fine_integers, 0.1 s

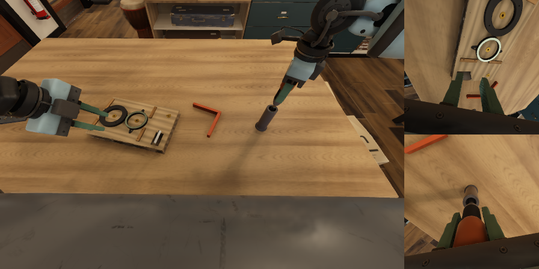R 531 -242 179, 1 1 -100, 86 -51 0, 37. L 426 285 173, 32 -31 -90, 91 -15 38, 30. Base. Camera 197 1 490, 51 1 -86, 1 -100 0
53089,-24216,17932,-27248,-15610,-140,3696,42630,28452,17342,20885,16873,741,3041,0,0,0

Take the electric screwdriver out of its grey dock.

53140,-24058,21527,-27244,-15625,-119,0,42614,28466,17335,20883,16875,736,3041,0,15,0
